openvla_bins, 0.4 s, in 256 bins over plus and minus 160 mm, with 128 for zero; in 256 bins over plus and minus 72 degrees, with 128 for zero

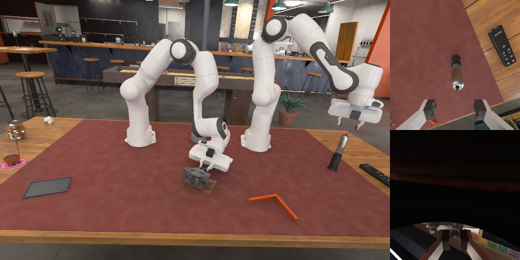R 43 173 928, -42 55 -72, 90 31 -29, 13. L 754 -26 994, -6 91 42, 88 25 -41, 55. Camera 597, 6 -91 -41

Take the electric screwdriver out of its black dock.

128 127 129 128 128 128 81 128 131 128 128 128 128 174
